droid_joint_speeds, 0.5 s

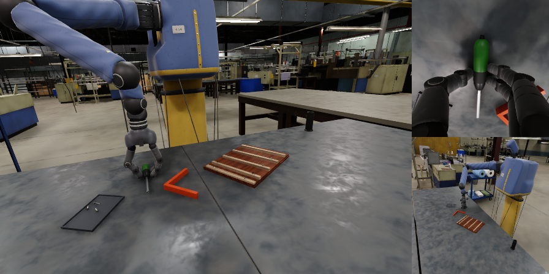R joints 80 50 -117 107 -59 -16 54, 625 -326 23, 0 -1 -100, -1 100 -1, 27, tips 0 -26 177, 15 23 178, -15 24 178. Torso joints 840. Base. Camera 1343 -292 374, -91 27 -31, 30 95 -6

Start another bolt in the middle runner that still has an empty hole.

[0.00, 0.00, 0.00, 0.00, 0.00, 0.00, 0.00, 0.94, 0.000, 0.051, -0.023, 0.000, -0.037, -0.016, 0.000, -0.036, -0.014, 0.000, 0.000, 0.000, 0.000]
